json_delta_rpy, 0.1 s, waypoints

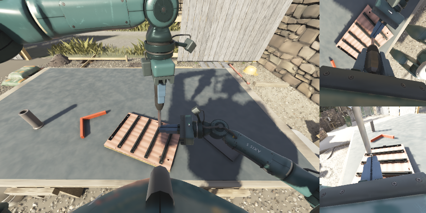R 404 -9 114, 14 98 -17, 99 -14 -1, 2. L 405 0 283, 0 0 -100, -98 -20 0, 30. Base. Head 0 43. Camera 112 0 509, 73 0 -68, 0 -100 0

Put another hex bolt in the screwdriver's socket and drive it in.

{"right": {"position": {"x": -0.5, "y": 0.0, "z": -0.5}, "rotation": {"roll": -0.8, "pitch": 0.0, "yaw": 0.4}, "grip": 0.00}, "left": {"position": {"x": 0.9, "y": 0.1, "z": -1.8}, "rotation": {"roll": 0.0, "pitch": -0.3, "yaw": 0.0}, "grip": 0.00}, "base": {"forward": 0.0, "left": 0.3, "turn_left": 0.0}, "head": {"pan": -0.1, "tilt": 0.0}}
